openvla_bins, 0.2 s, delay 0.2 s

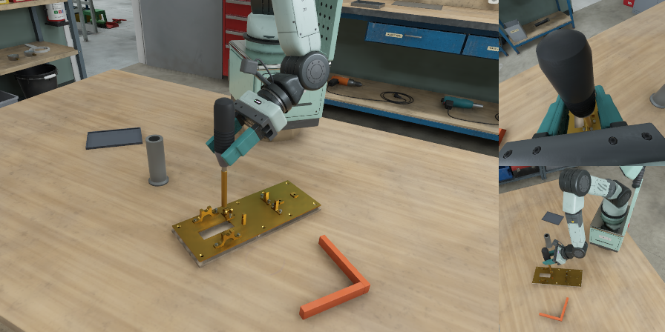R -50 -29 673, -70 70 -15, -60 -46 66, 41. Camera 506, 4 -85 -53

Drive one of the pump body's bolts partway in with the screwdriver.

128 128 128 128 128 128 4
